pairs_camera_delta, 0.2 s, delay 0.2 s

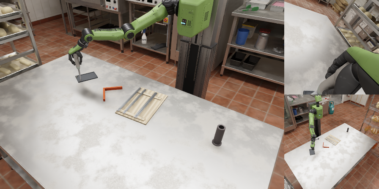R -456 -219 1471, -1 79 61, -100 1 -4, 21, tips 16 21 124, 24 57 125, 6 58 125, -11 43 56. Base. Camera 845, 0 -81 -59

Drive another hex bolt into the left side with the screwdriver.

position x=-4 y=+1 z=-5 rotation rx=-0.5 ry=-0.9 rz=-0.2 grip=-15 thumb thumb_x=+1 thumb_y=+20 thumb_z=-5 index index_x=-2 index_y=-8 index_z=-3 middle middle_x=+0 middle_y=-7 middle_z=-3 ring ring_x=+0 ring_y=+0 ring_z=-1 | base forward=+0 left=+0 turn_left=+0.0
